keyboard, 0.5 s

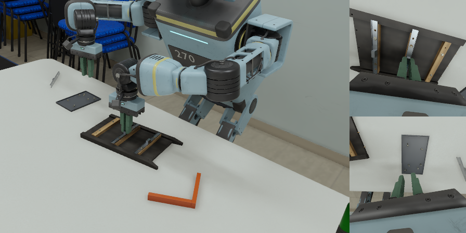R -290 580 1293, 1 100 1, -92 0 40, 19. L -111 659 1037, 0 100 -1, -87 0 49, 7. Base. Camera 1461, 4 50 87, 100 -8 0

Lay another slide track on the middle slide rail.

L> f4 s1 x1
